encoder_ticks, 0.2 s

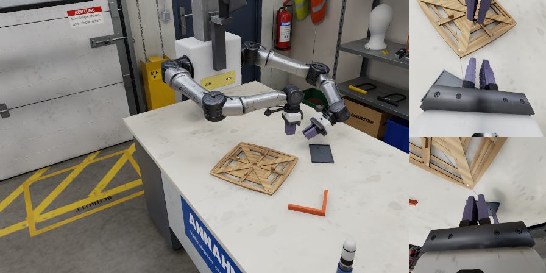R joints 82 2 -81 72 -101 95 2, 558 76 138, 0 0 -100, -92 38 0, 6. L joints 72 41 -84 73 140 -72 -91, 571 169 97, -25 -83 -50, -96 29 0, 12. Torso joints 238. Base. Camera 1524 -851 896, -77 40 -51, 49 87 -6
2977,2070,1125,2866,901,3133,2065,6,2863,2518,1095,2883,3640,1233,1016,12,238,0,0,2048

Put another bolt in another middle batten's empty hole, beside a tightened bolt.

2969,2108,1115,2842,898,3111,1931,0,2868,2528,1095,2840,3644,1192,1027,22,239,0,0,2048
